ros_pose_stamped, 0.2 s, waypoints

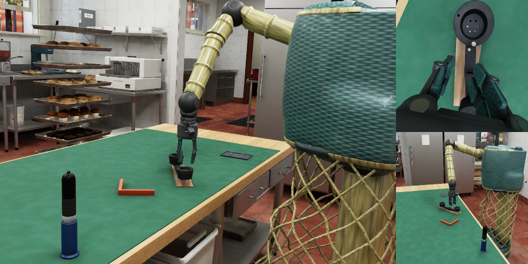R 550 161 92, 0 -1 -100, 84 55 -1, 40. Base. Camera -456 1397 523, 60 -78 -20, -78 -62 5
pose: {position: {x: 0.5503, y: 0.1610, z: 0.0923}, orientation: {x: 0.476, y: 0.880, z: -0.005, w: 0.003}}
gripper: {position: 0.0399}
base: {forward: 0.0000, left: 0.0000, turn_left: 0.000}

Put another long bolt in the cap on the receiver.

pose: {position: {x: 0.5557, y: 0.1364, z: 0.0951}, orientation: {x: 0.536, y: 0.844, z: -0.016, w: 0.023}}
